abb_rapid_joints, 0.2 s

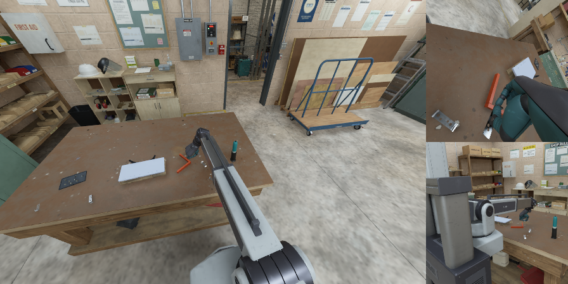R joints -7 83 236 30 -79 -115, 762 172 83, 30 -7 -95, -35 92 -18, 0, tips 17 40 104, 20 52 102, 7 33 73, -8 29 67, -16 31 59. Torso joints 645. Base. Camera 37 156 872, 73 -13 -67, -18 -98 0
MoveAbsJ [-7.3,83.0,235.5,29.5,-78.7,-114.6], vmax, fine, tool0;
g_MoveTo 0.0;
Set_thumb [17.4,40.3,103.5];
Set_index [19.8,52.4,102.5];
Set_middle [7.0,32.8,72.9];
Set_ring [-8.0,28.7,67.2];
Set_little [-16.2,30.6,58.8];
Set_torso [645.0];
Set_base [0.0,0.0,0.0];

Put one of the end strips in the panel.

MoveAbsJ [-10.3,82.5,244.8,32.4,-75.5,-109.3], vmax, fine, tool0;
Set_thumb [18.5,43.1,102.3];
Set_index [20.5,49.6,101.0];
Set_middle [7.0,32.5,73.5];
Set_ring [-8.2,28.6,65.4];
Set_little [-15.6,30.6,60.5];
Set_base [0.2,0.0,0.0];
